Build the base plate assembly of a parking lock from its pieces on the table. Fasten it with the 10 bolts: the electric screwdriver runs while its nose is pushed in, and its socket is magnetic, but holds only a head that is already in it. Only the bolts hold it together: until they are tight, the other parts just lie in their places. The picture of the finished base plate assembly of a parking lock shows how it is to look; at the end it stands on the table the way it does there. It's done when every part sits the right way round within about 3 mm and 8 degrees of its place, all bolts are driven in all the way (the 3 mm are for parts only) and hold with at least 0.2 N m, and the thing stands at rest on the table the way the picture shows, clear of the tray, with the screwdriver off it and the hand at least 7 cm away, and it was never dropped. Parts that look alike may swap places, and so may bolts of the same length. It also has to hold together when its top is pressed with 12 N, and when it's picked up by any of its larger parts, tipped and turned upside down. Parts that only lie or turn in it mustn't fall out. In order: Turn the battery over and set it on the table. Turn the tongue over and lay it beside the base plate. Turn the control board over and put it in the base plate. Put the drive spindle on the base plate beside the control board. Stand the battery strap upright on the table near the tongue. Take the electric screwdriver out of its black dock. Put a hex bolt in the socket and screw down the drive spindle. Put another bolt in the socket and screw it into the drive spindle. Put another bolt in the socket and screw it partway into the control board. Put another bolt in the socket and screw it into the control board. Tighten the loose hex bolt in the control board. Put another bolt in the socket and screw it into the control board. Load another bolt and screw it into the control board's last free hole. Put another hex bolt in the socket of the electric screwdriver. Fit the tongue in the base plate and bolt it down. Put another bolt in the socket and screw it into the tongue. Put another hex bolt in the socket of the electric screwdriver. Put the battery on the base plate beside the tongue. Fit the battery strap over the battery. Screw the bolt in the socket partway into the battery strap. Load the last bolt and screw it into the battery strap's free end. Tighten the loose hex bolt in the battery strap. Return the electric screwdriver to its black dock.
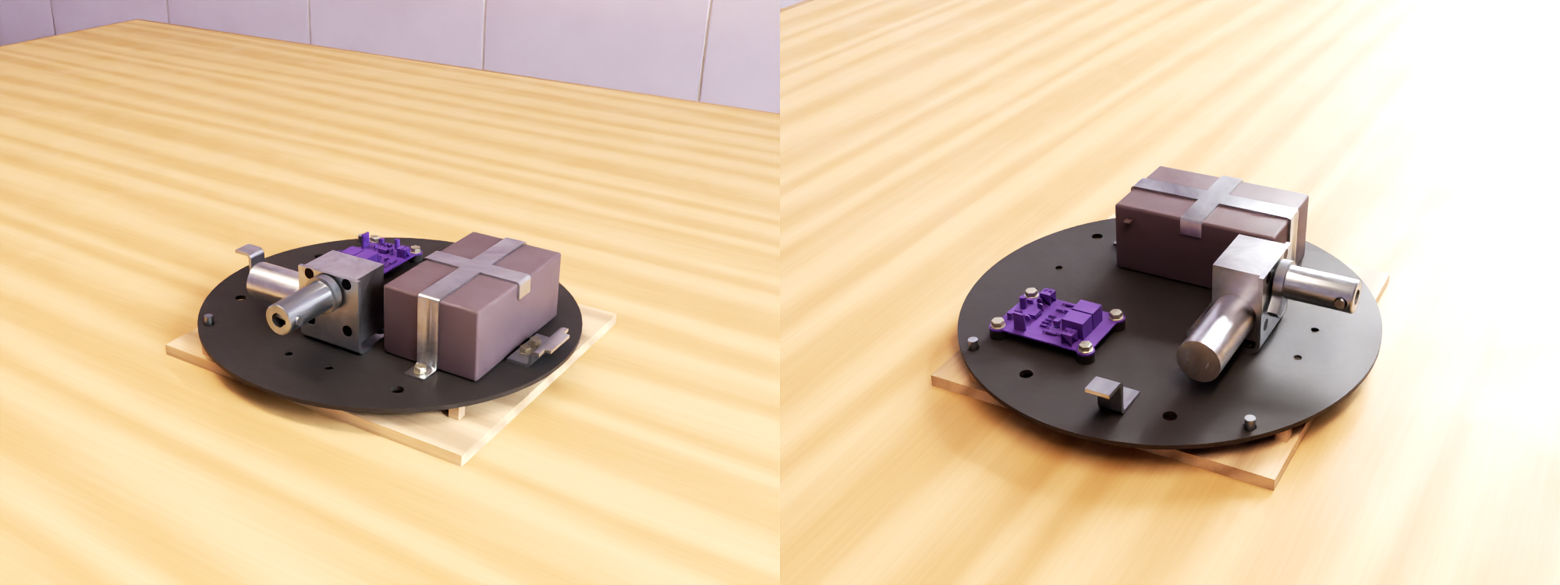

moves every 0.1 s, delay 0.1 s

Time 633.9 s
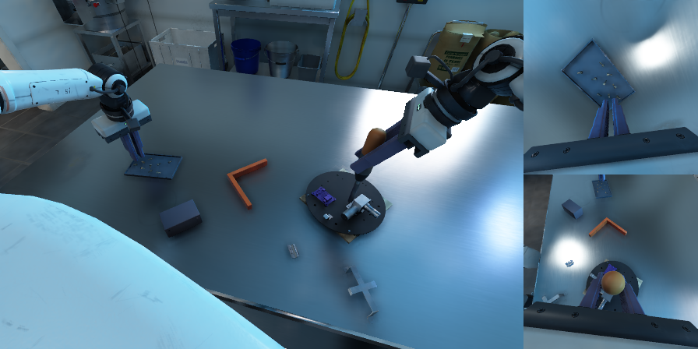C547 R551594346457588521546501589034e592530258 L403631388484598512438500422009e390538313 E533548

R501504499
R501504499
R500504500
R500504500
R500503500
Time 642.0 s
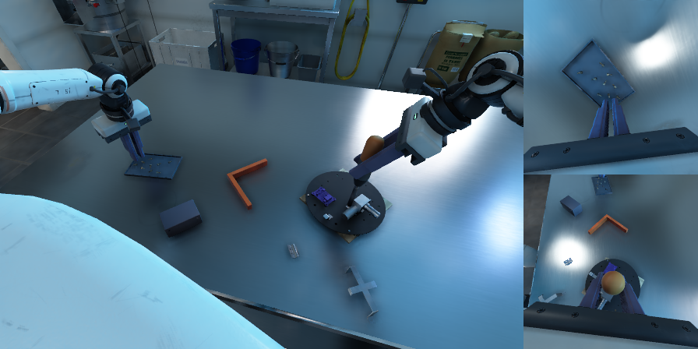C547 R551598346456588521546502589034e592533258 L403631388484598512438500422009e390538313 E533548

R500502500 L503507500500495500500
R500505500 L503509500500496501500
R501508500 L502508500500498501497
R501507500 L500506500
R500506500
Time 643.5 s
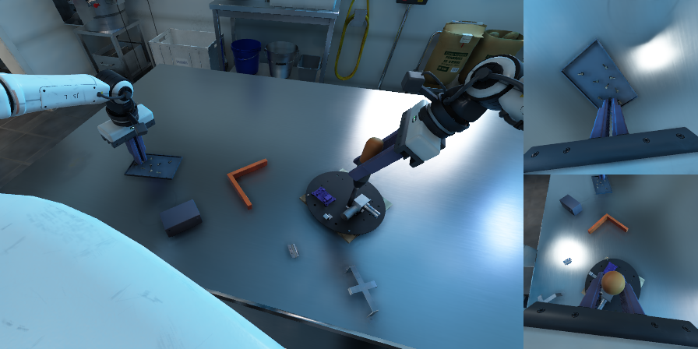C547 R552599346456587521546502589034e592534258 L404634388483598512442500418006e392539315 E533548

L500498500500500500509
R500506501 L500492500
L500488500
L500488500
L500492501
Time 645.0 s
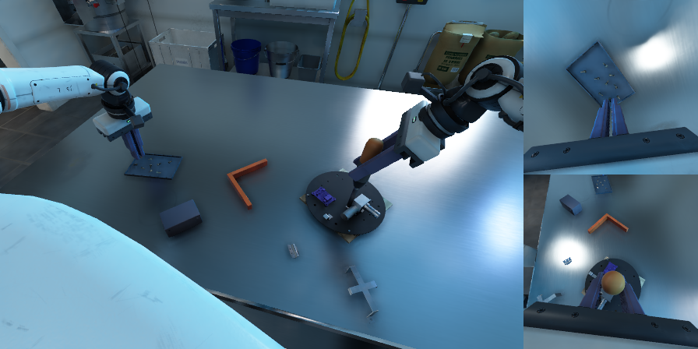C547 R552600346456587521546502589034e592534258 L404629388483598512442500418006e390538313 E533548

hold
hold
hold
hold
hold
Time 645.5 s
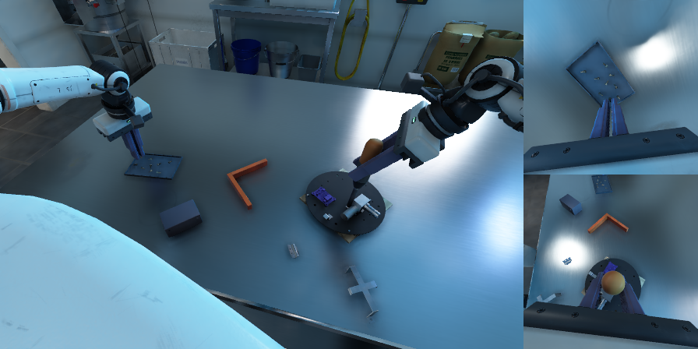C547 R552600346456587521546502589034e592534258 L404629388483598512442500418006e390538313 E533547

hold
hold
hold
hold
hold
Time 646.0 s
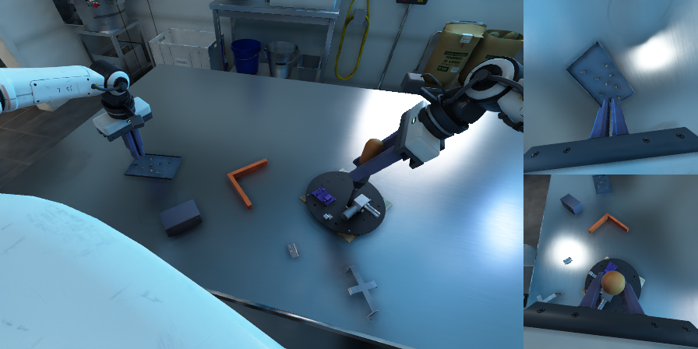C547 R552600346456587521546502589034e592534258 L404629388483598512442500418006e390538313 E533547

hold
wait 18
L500502500
L501503500
L501506501
L501509501
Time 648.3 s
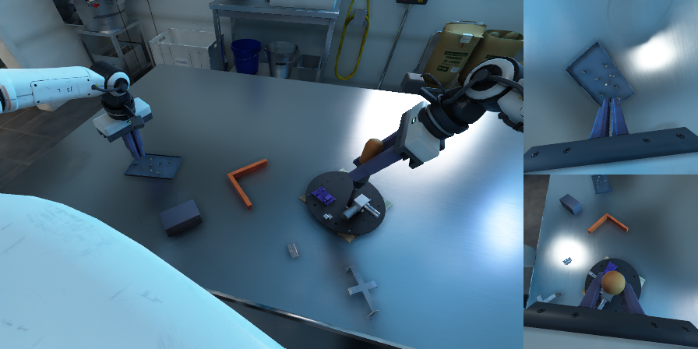C547 R552600346456587521546502589034e592534258 L404630388483598512442500418006e391538314 E533548

L500509501
L500509501
L500507501
L500504501500500500514
L500502500500500500503
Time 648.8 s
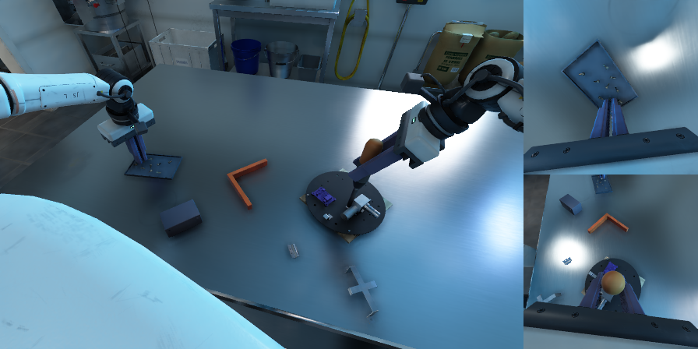C547 R552600346456587521546502589034e592534258 L404634388483598512442500418006e392539315 E533547

hold
L500498500
L500495501
L500493501500500500497
L500493500
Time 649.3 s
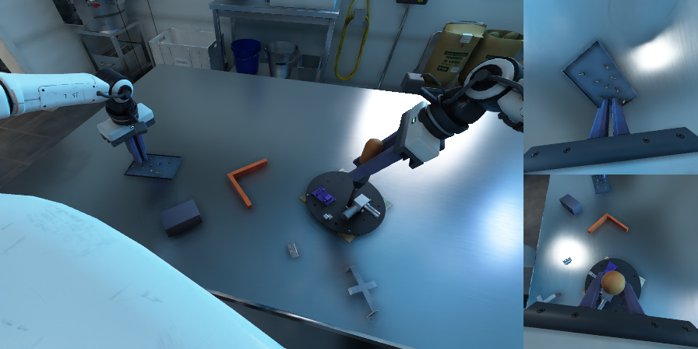C547 R552600346456587521546502589034e592534258 L404633388483598512442500418009e391539314 E533548

L500495500
L500498501
hold
L501501501499500500497
hold
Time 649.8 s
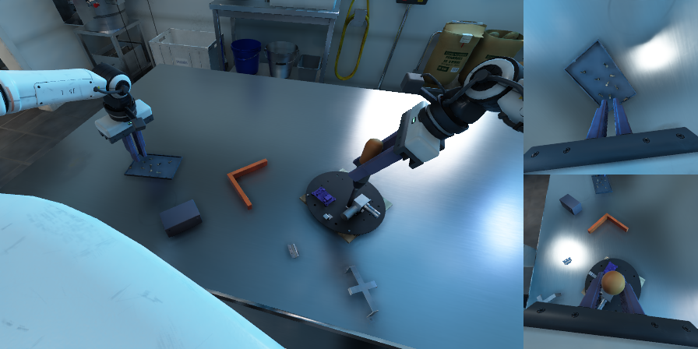C547 R552600346456587521546502589034e592534258 L404631388483598512442500418014e391539314 E533547

hold
L500500500500500500509
L500500500500500500497
hold
hold
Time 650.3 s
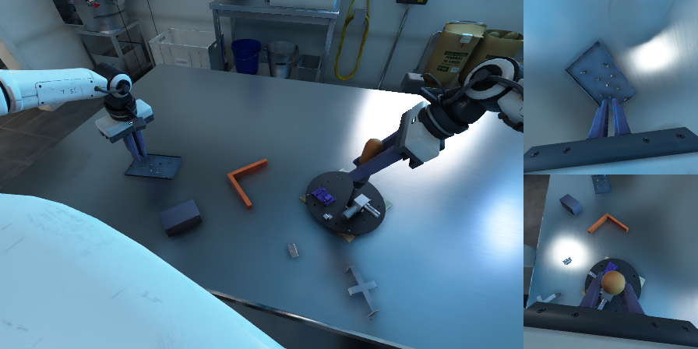C547 R552600346456587521546502589034e592534258 L404631388483598511442499418011e391539314 E533547

L500501500500500500509
hold
hold
hold
hold
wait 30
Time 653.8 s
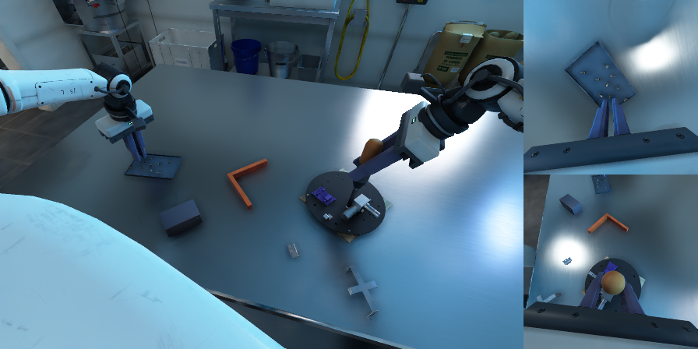C547 R552600346456587521546502589034e592534258 L404631388483598511442500418010e391539314 E533548

hold
hold
hold
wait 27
L499503501
L498506501
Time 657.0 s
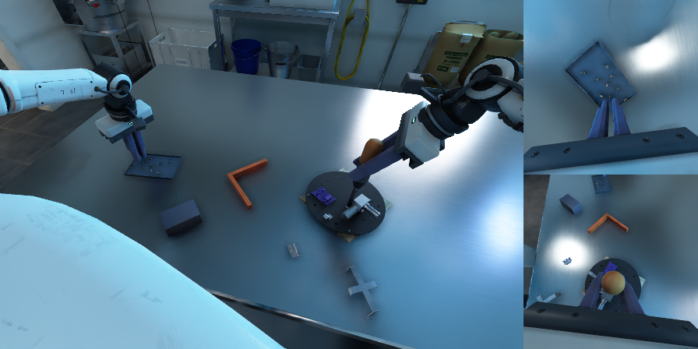C547 R552600346456587521546502589034e592534258 L404631388483598511442500418010e391539314 E533548

L499508500
L500508501
L501506501
L501505500
hold
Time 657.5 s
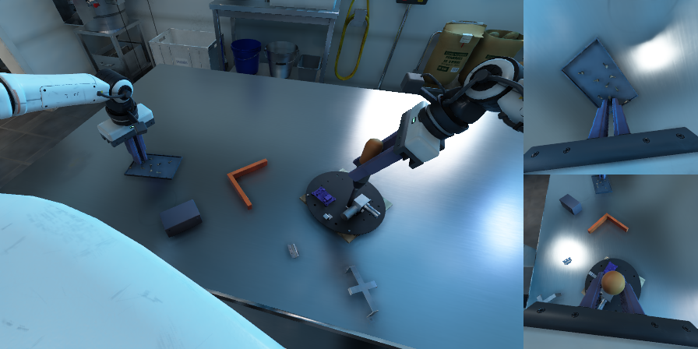C547 R552600346456587521546502589034e592534258 L404634388483598511442499418010e392540315 E533548

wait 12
L501501500
L501500500
hold
hold
L500500501500500500497
hold
hold
hold
hold
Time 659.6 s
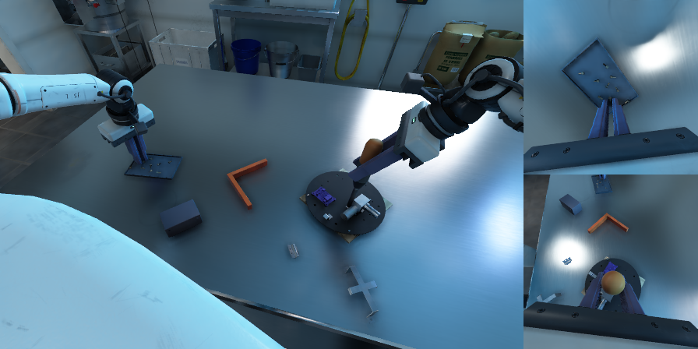C547 R552600346456587521546502589034e592534258 L404634388483598511442500418010e392540315 E533548

L500501500500500500497
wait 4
L500500501500500500509
hold
hold
hold
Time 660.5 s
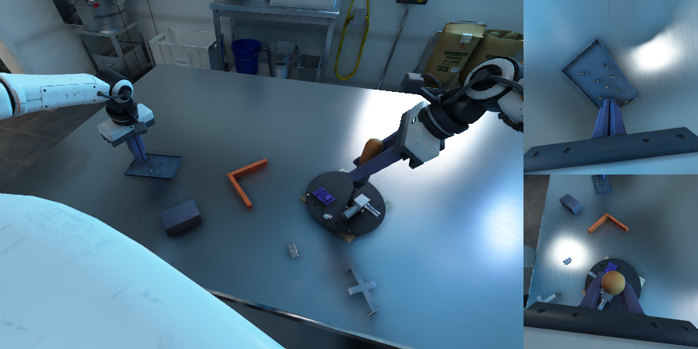C547 R552600346456587521546502589034e592534258 L404634388483598511442500418002e392540315 E533548

L501501500
L501501500500500500509
L500498500500500500509
L500493500500500500509
L500489501500500500509
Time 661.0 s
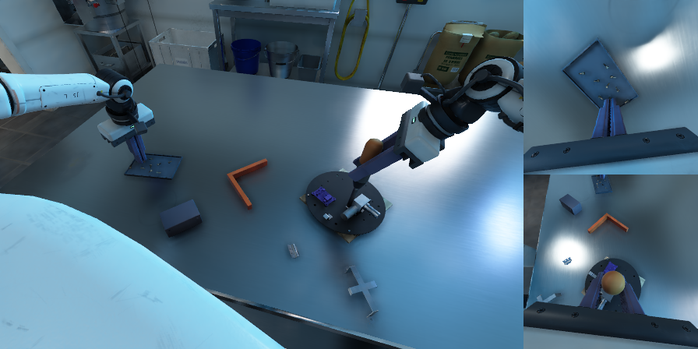C547 R552600346456587521546502589034e592534258 L404633388483598512442500418003e392540315 E533548

L501488501500500500509
L501491501
L500496501499500501509
L500500501
L501501501500500500500
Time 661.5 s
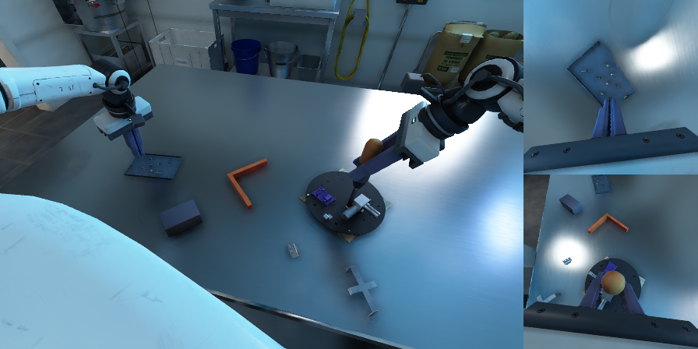C547 R552600346456587521546502589034e592534258 L404629389483598511442499418003e391539314 E533547

L500501500
hold
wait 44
L500500500
R500503500 L500496500
R500502500 L501492500
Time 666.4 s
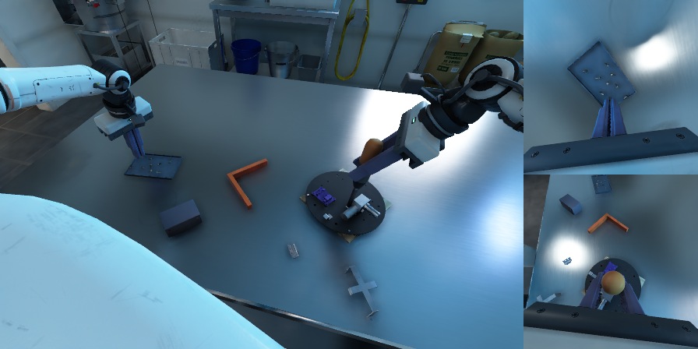C547 R552600346456587521546502589034e592534258 L404629389483598511442500418003e391539314 E533547

R500499500 L503487498499500499500
R500495501 L508484494499500498500
R500491501 L518486487498499495500
R500484500 L528490481497498492500
R500478500 L538495476495498490500
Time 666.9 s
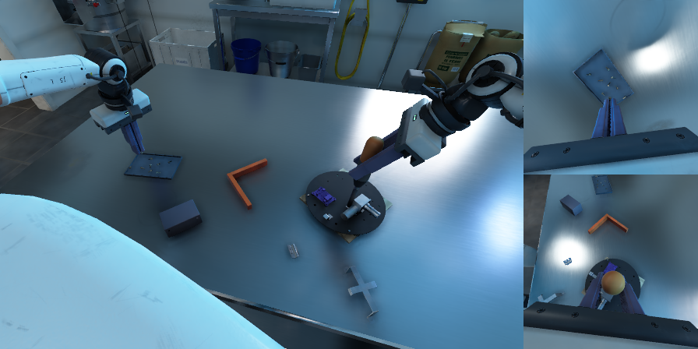C547 R551598346456588521546502589034e592533258 L409622385487599510443501418003e388537311 E533548

R500479500 L544500473494498488500
R500480500 L547501473494497487500
R500481498 L547501474493497486500
R500482497501500502500 L548500474493498486500
R498485494502500505500 L549499474494498487500
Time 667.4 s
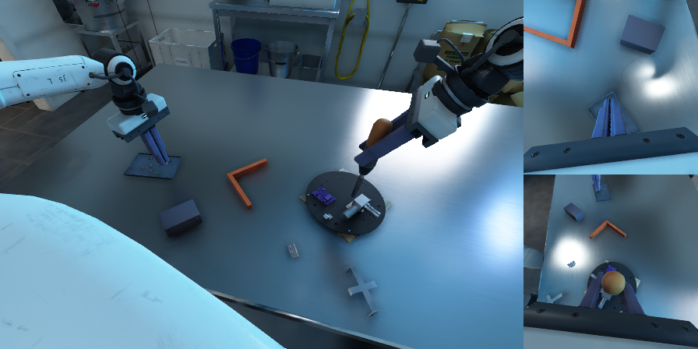C547 R552587346457588521546501589034e592527257 L433621371509600500447504415003e387537309 E533548

R496491487504500509500 L548498472493497487500
R495497480506500513500 L547498471493497487500
R493501475507500516500 L546497471493498487500
R492503471508500519500 L546497472493498487500
R491503470508500520500 L547497472493498487500e504499504
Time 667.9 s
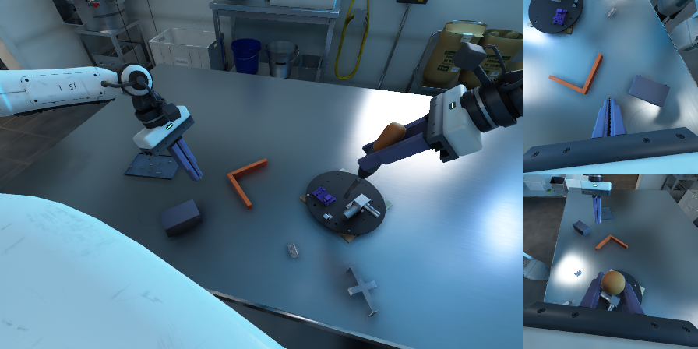C547 R549584337441575529546502589034e606532245 L460619356533594488453506412003e387538310 E533547

R491503470508499520500 L547498472493498487500
R492504471508499519500 L545497472493498487500
R494507472507500519500 L544496473492498487500
R493506474507500517500 L545496474492498488500e509504509
R492506478506499514500 L545499474493498488500
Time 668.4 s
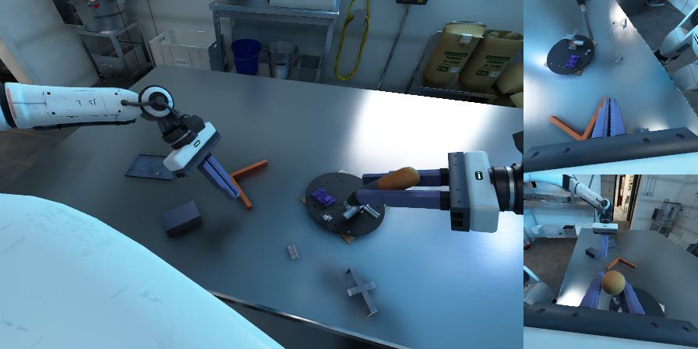C547 R545587321419543539545506589034e618553222 L486618341555580478458504409003e390540313 E533548

R491507486504499510500 L543500475493498488500
R490509494502500506500 L540502476493498489500
R490509499 L534507479495499491500e514510511
R491507501 L526512483496499493500
R494505501 L519514490
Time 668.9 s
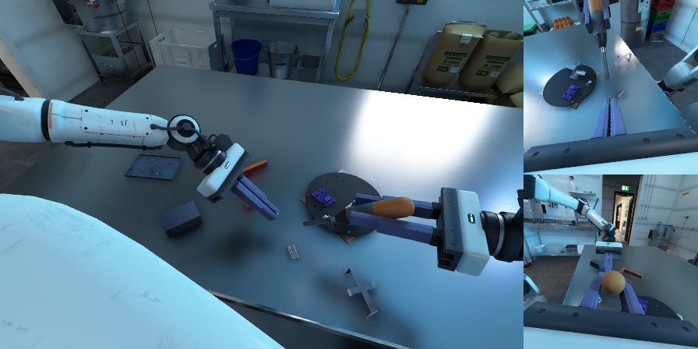C547 R540592315413526541544507589034e617564215 L509619327571564470461501408003e398545319 E533547

R496503501 L512514493
L508510496500500500500
L506505498
hold
hold
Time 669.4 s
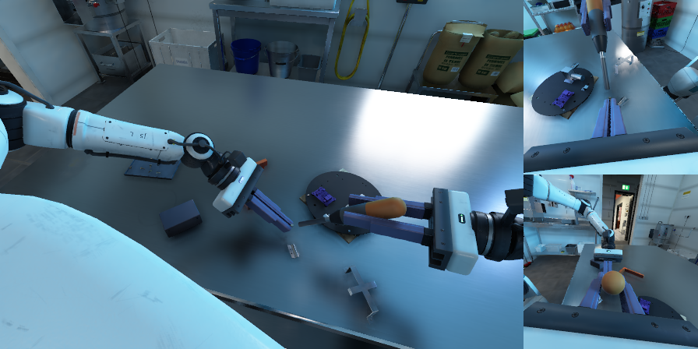C547 R538593315413527541544507589034e616565216 L516624323573561470462500408003e403548322 E533548

hold
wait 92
R499501500
R498502500
R497505500
R496507500
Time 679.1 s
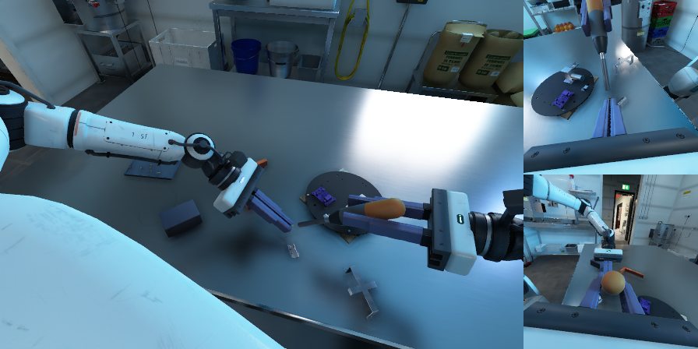C547 R537593315413527541544507589034e616565216 L516624323573561470462500408003e403548322 E533547

R495507500
R495506501
R496505502
R497505502 L501499500500500499509
R497504502 L501499499500500499509
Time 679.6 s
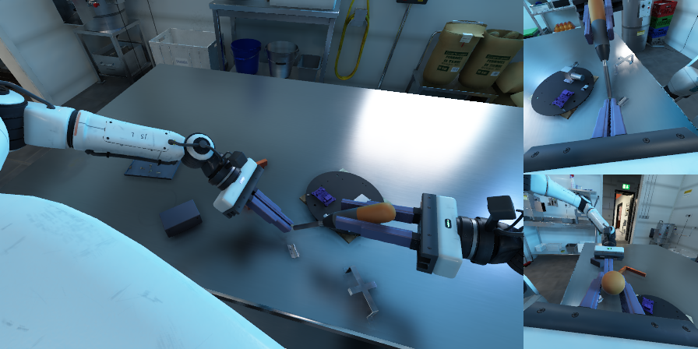C547 R535597316413527541544507590034e615567217 L516624323573561470462500408003e403548322 E533547

R497504502 L502498499
R498503501501500500500
R498502501 L503497498500501499509
hold
hold
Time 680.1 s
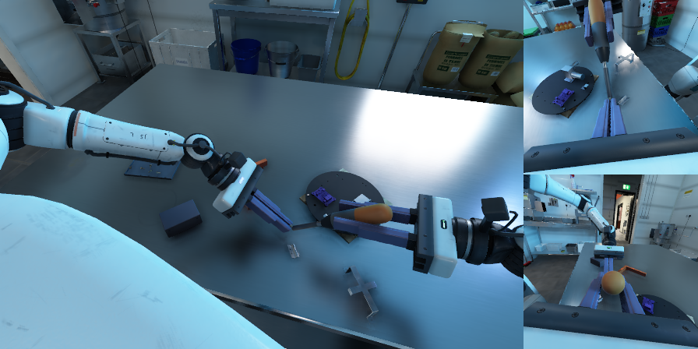C547 R535598316412526540544507590034e614568218 L515625324573562470462500408003e402548322 E533548

R499499500 L502498498499500499500
R501497499
R503493499
R504490498
R504489499 L500500499
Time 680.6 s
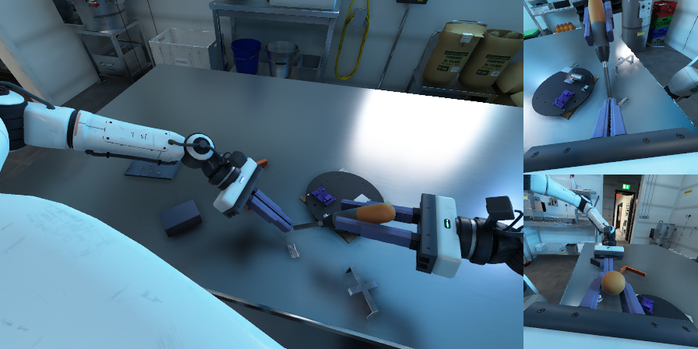C547 R536597316413527541544507590034e614567217 L516624323573561470462500408003e403548322 E533547

R503491499
R501494500
hold
hold
hold
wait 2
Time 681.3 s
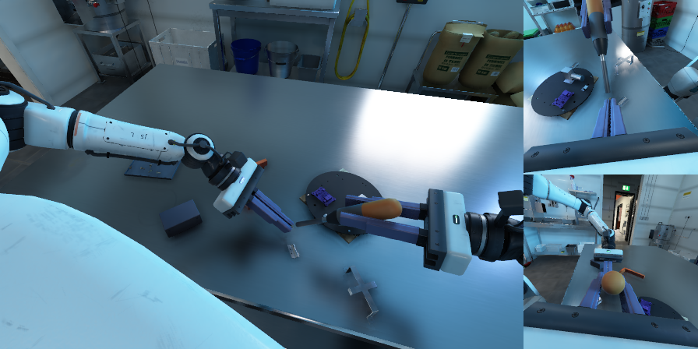C547 R537594316413526541544507590034e615565216 L516624323573561470462500408003e403548322 E533548

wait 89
R499500499
R497501499
R496503500
R495504500 L500499500
R495505501
R495505501
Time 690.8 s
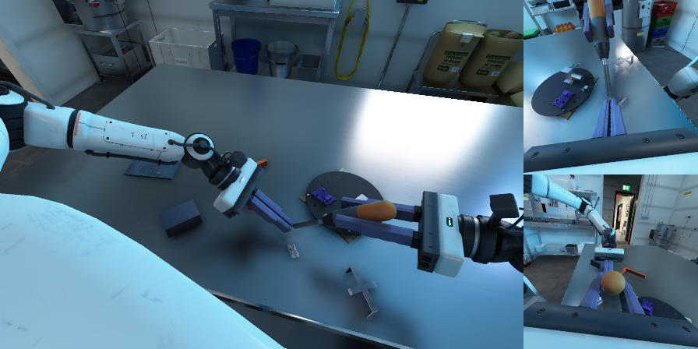C547 R535596316413526541544507590034e615566217 L516624323573561470462500408003e403548322 E533548

R496506501
R495506501
R495505501
R495504501
hold
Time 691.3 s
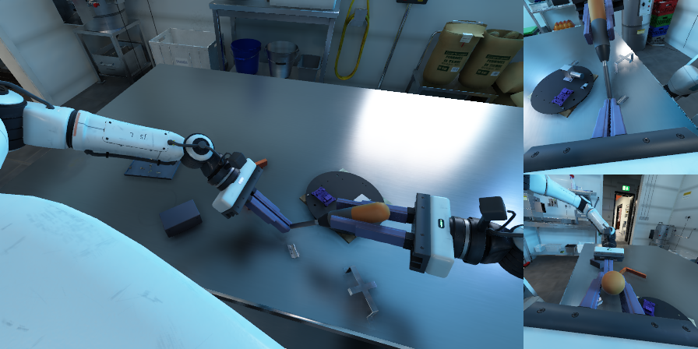C547 R533598316413526541544506589034e614568218 L515625324572562470462500408003e402548322 E533547

L504497499
L504496499500500498509
hold
R499500499
R502498498
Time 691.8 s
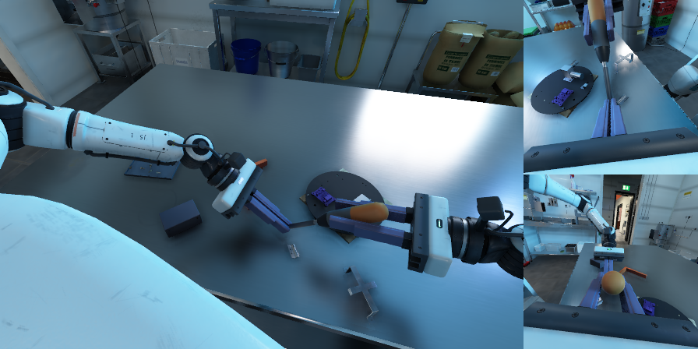C547 R533598316413526541544506590034e614568218 L515625324573562470462500408003e402548322 E533547

R502497498
R501497499
hold
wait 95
L500499500500500500515
L501500500500500500507
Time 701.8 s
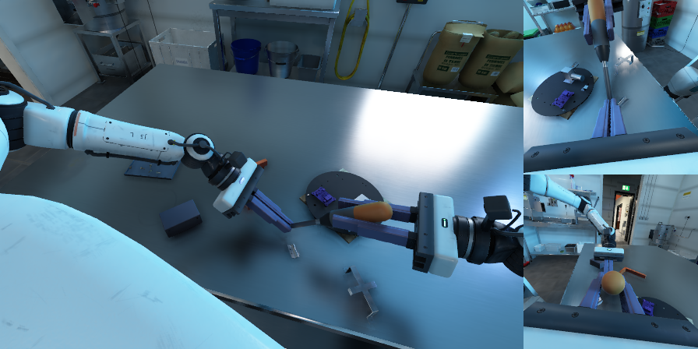C547 R534596316413526541544506590034e614567217 L516624323573561470462500408003e402548322 E533547

hold
hold
hold
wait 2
R501497499 L499500500
R504495498
